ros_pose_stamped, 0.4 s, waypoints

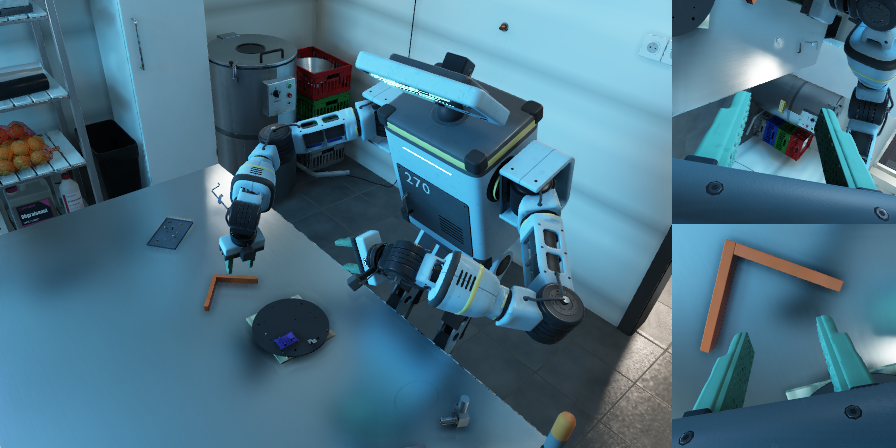R 577 -247 110, -1 -24 -97, -99 15 -3, 50. L 469 62 308, 0 -86 -50, 1 -50 86, 51. Base. Camera 1125 766 1113, -53 -60 -60, -77 63 5
right_pose: {position: {x: 0.5772, y: -0.2467, z: 0.1100}, orientation: {x: 0.646, y: -0.753, z: 0.090, w: 0.082}}
right_gripper: {position: 0.0502}
left_pose: {position: {x: 0.4695, y: 0.0618, z: 0.3078}, orientation: {x: 0.867, y: 0.003, z: -0.003, w: 0.498}}
left_gripper: {position: 0.0509}
base: {forward: 0.0000, left: 0.0000, turn_left: 0.000}

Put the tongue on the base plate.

right_pose: {position: {x: 0.5305, y: -0.3045, z: 0.1002}, orientation: {x: 0.412, y: -0.907, z: 0.080, w: 0.040}}
right_gripper: {position: 0.0486}
left_pose: {position: {x: 0.4693, y: 0.0618, z: 0.3081}, orientation: {x: 0.867, y: 0.003, z: -0.003, w: 0.498}}
base: {forward: 0.0000, left: 0.0001, turn_left: 0.000}
